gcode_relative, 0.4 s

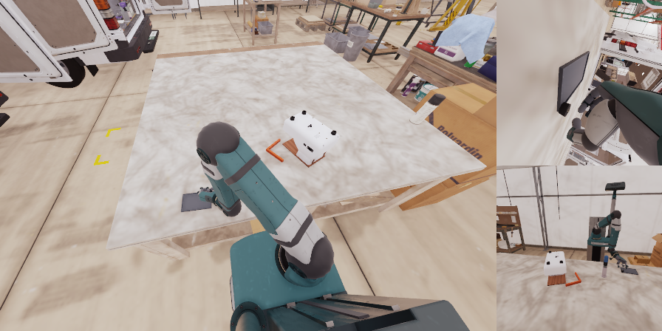R 452 288 42, 87 -3 -50, 1 100 -3, 6, tips 18 31 106, 18 62 108, 7 43 74. Base. Camera 13 161 788, 59 -10 -80, -17 -99 0

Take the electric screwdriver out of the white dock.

G91 G1 X1.0 Y-1.0 Z0.8 A3.7 B12.8 C-6.6 S2.0
M100 (thumb) 0.0 3.7 -1.0
M100 (index) 0.5 -3.4 -0.9
M100 (middle) 0.0 -0.1 -2.2
